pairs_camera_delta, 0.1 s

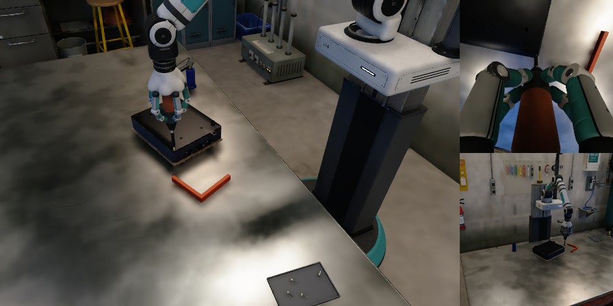R -176 -117 1004, -2 74 67, 1 67 -74, 31, tips 0 -22 146, 21 -6 146, 13 20 146, -14 20 145, -22 -7 146. Base. Camera 773, 2 -76 -65

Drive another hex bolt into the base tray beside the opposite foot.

position x=-1 y=+0 z=-2 rotation rx=-0.2 ry=+7.9 rz=+6.7 grip=-15 thumb thumb_x=-3 thumb_y=+17 thumb_z=-10 index index_x=-24 index_y=+8 index_z=-16 middle middle_x=-21 middle_y=-23 middle_z=-19 ring ring_x=+18 ring_y=-26 ring_z=-20 little little_x=+29 little_y=+12 little_z=-21 | base forward=+0 left=+0 turn_left=+0.0
